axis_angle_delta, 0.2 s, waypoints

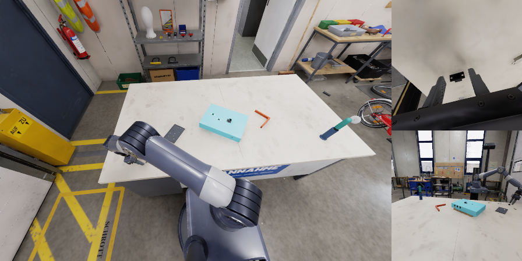R 382 443 30, 0 -34 -94, 100 -1 0, 48. Base. Head -6 54. Camera 14 148 801, 59 -6 -81, -10 -99 0

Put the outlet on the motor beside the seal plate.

position: -0.1 -0.2 -0.5
base: 0.0 0.0 0.0
